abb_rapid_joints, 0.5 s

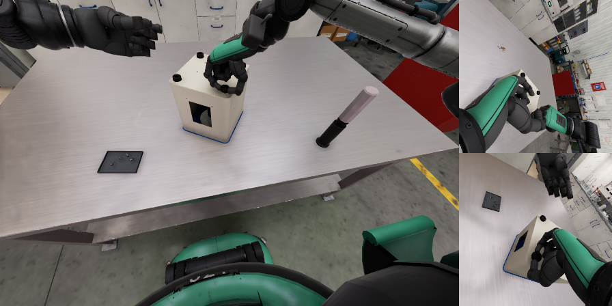R joints 103 55 -80 115 88 -63 12, 504 -91 194, -1 0 -100, 65 76 -1, 9, tips 17 29 107, 18 62 108, 7 44 67, -10 42 59, -21 40 54. L joints 95 54 -78 96 141 -36 53, 574 35 310, -27 -96 0, -87 24 42, 20, tips 17 -22 106, 17 -71 107, 6 -44 74, -10 -40 66, -21 -39 59. Torso joints 176. Base. Camera 167 -18 444, 51 -15 -84, -22 -98 5
T_ROB_R: MoveAbsJ [102.7,55.2,-79.7,114.8,87.9,-63.3,11.5], vmax, fine, tool0;
T_ROB_R: g_MoveTo 9.4;
T_ROB_R: Set_thumb [16.6,28.7,106.6];
T_ROB_R: Set_index [18.0,62.0,108.4];
T_ROB_R: Set_middle [6.6,44.0,67.0];
T_ROB_R: Set_ring [-9.8,41.8,59.2];
T_ROB_R: Set_little [-21.3,40.5,53.7];
T_ROB_L: MoveAbsJ [94.7,54.4,-78.1,96.1,141.0,-36.4,53.3], vmax, fine, tool0;
T_ROB_L: g_MoveTo 20.3;
T_ROB_L: Set_thumb [17.0,-22.1,106.5];
T_ROB_L: Set_index [17.1,-71.1,107.4];
T_ROB_L: Set_middle [6.5,-43.9,74.0];
T_ROB_L: Set_ring [-9.5,-40.5,65.6];
T_ROB_L: Set_little [-21.5,-39.4,59.1];
Set_torso [175.8];
Set_base [0.0,0.0,0.0];

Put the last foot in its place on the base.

T_ROB_R: MoveAbsJ [104.9,55.6,-82.5,115.1,88.3,-61.7,11.8], vmax, fine, tool0;
T_ROB_R: g_MoveTo 6.7;
T_ROB_R: Set_thumb [16.3,29.8,105.6];
T_ROB_R: Set_index [18.6,58.4,106.9];
T_ROB_R: Set_middle [6.6,44.0,68.6];
T_ROB_R: Set_ring [-9.8,40.8,61.3];
T_ROB_R: Set_little [-21.3,40.5,54.9];
T_ROB_L: MoveAbsJ [95.4,54.6,-78.1,96.5,140.8,-36.4,53.9], vmax, fine, tool0;
T_ROB_L: g_MoveTo 20.2;
T_ROB_L: Set_thumb [16.6,-21.8,106.7];
T_ROB_L: Set_index [17.1,-70.9,107.4];
T_ROB_L: Set_middle [6.5,-43.6,73.4];
T_ROB_L: Set_ring [-9.5,-40.5,65.7];
T_ROB_L: Set_little [-21.3,-39.2,58.5];
Set_torso [173.0];
Set_base [0.0,0.2,0.0];
